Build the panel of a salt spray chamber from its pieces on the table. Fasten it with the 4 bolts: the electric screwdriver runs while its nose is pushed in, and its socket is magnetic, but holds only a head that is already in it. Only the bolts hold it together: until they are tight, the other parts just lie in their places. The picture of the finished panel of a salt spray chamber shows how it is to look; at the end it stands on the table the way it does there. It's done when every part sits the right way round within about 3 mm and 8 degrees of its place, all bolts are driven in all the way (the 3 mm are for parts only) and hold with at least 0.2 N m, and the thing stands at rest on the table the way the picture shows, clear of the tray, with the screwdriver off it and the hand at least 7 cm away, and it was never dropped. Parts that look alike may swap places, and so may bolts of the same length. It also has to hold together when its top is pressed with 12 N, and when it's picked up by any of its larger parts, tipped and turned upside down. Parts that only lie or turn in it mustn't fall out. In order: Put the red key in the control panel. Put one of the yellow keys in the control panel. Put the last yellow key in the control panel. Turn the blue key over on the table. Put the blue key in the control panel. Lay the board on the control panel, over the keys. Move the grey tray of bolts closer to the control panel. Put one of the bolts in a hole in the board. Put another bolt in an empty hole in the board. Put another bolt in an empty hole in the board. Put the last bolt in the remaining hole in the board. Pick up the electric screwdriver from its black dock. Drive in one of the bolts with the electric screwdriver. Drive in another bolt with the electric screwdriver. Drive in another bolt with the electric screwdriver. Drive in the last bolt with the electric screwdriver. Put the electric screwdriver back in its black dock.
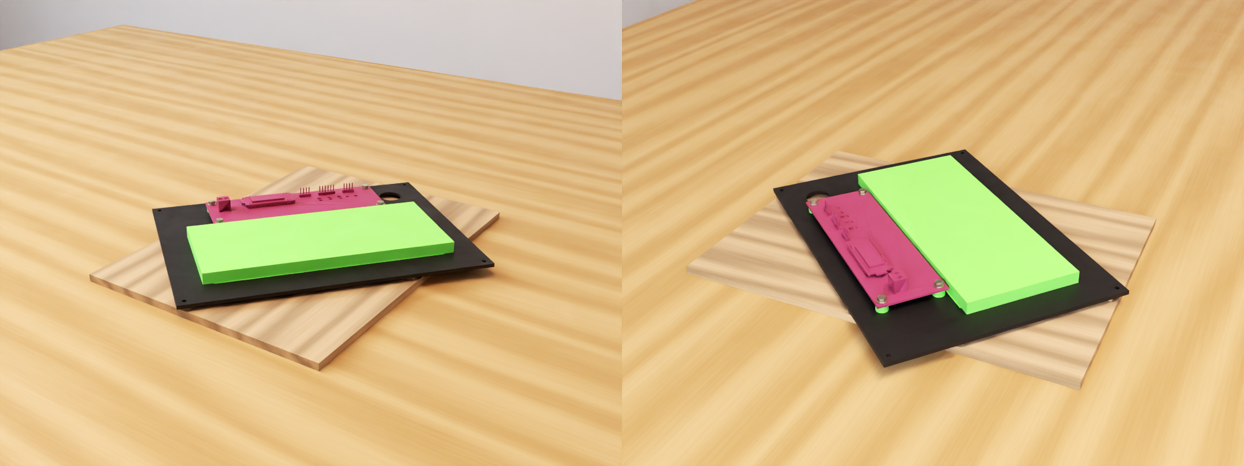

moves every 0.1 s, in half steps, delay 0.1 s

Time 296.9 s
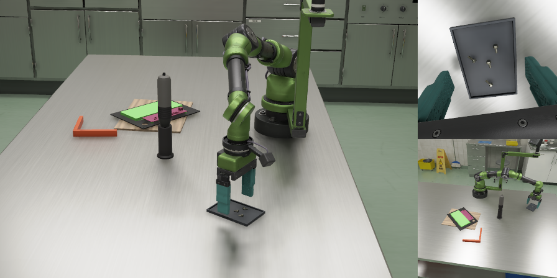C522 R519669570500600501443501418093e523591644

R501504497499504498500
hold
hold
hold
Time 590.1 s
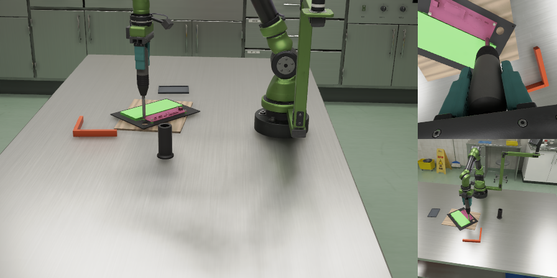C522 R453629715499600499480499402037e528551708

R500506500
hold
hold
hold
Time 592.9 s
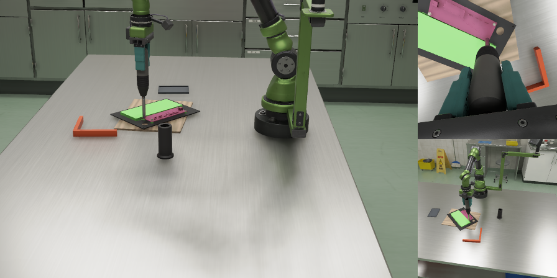C522 R453629715499600499480499402037e528551708

hold
hold
hold
hold
R500506500
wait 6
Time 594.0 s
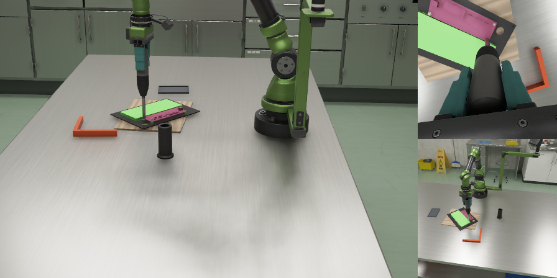C522 R453629715499600499480499402037e528551708

hold
hold
hold
hold
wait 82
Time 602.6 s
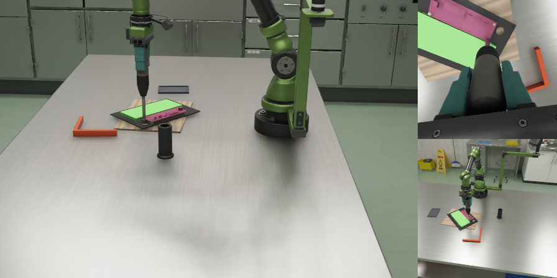C522 R453629715499600499480499402037e528551708

hold
hold
hold
hold
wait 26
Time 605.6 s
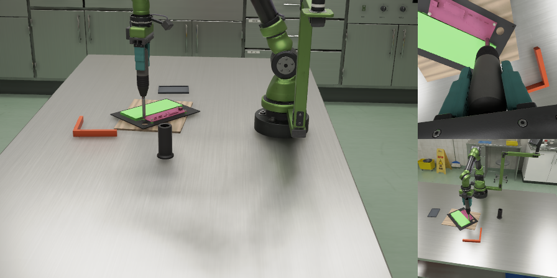C522 R453629715499600499480499402037e528551708

hold
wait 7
R504502495504498503500
R509498491507498505500
R514500484512500510500
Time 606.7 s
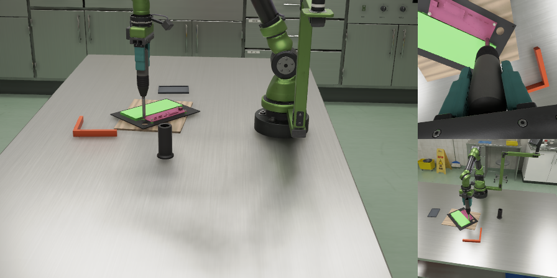C522 R453629715499600500480500402037e528551707

R519504476516500514500
R523506470520500517500
R525506469520502517500
R525508469520504517500
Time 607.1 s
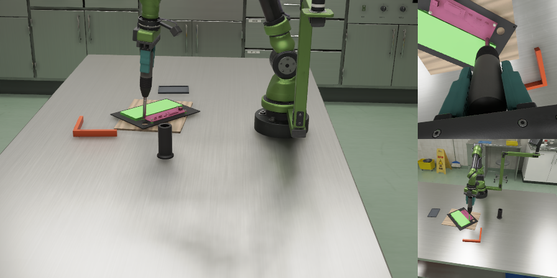C522 R456629711491599510481508402037e537547704

R523512470520502517500
R522512473519500515500
R519510476515500512500
R514510484511500508500
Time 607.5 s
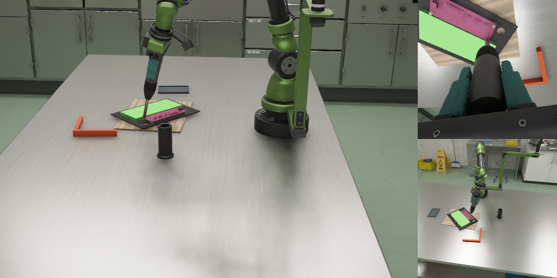C522 R461631704478594527477522405037e544545702

R509506491507500505500
R504502495
R502496499
R500490500
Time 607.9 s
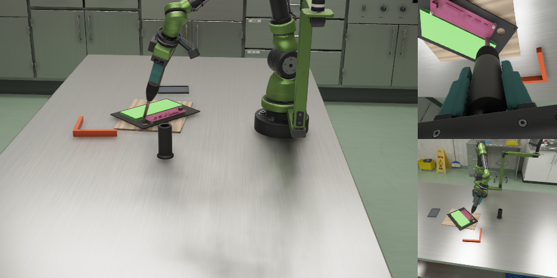C522 R464632701472590534476528407037e546545701

R498482501498500496500
R493472508493500495500
R488468515486500489500
R483466520480500483500
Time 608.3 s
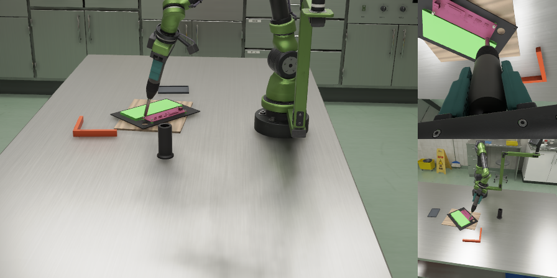C522 R464629701475591532477526406037e547545701

R481468524477500482500
R481472524476500481500
R482478523476500481500
R486484516478500484500
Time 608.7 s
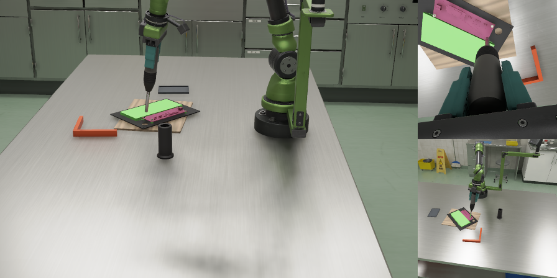C522 R460624706486597517479514403037e542546703

R490490512482500487500
R497494504487500489500
R501496497493500495500
R502498495
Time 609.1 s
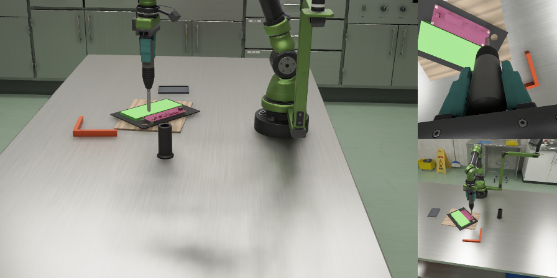C522 R458621709499600501480501402037e535548705

R503498496
R504498498499500498500
hold
hold
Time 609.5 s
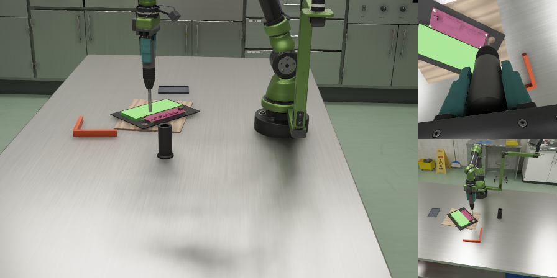C522 R458621708499600499480499402037e535548705

hold
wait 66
R501504502
R503512501
R504516500
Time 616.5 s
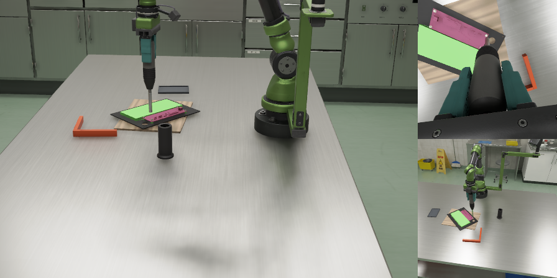C522 R458622708500600499480499402037e535548705

R504516500
R503514501
R501510502
R500506500
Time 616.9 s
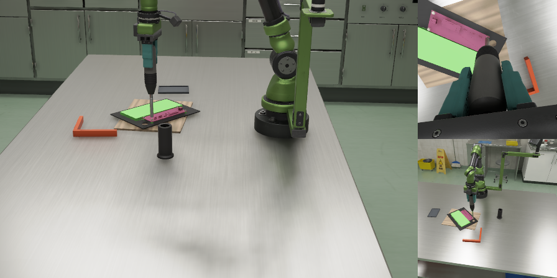C522 R459625708500600499480499402037e535548705

R500502500
R500500500
R500500500
R500500500
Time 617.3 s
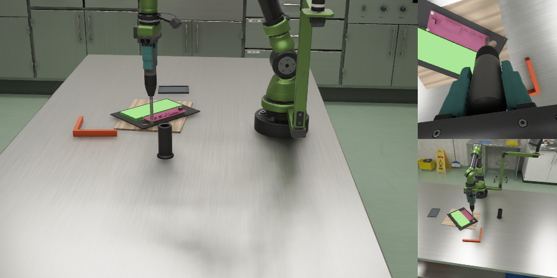C522 R459627708500600499480499402037e534548705

R500500500
hold
R499500498
hold
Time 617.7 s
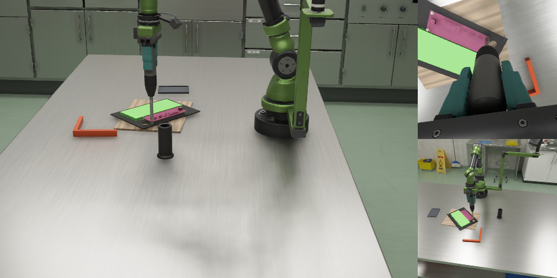C522 R459627708500600499480499402037e534548705

R501500497
hold
hold
hold
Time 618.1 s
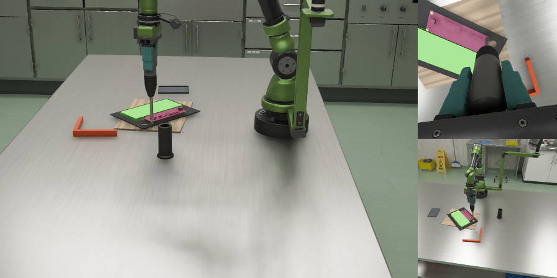C522 R459627708500600500480499402037e534548705

R500502500
hold
R501504502
hold
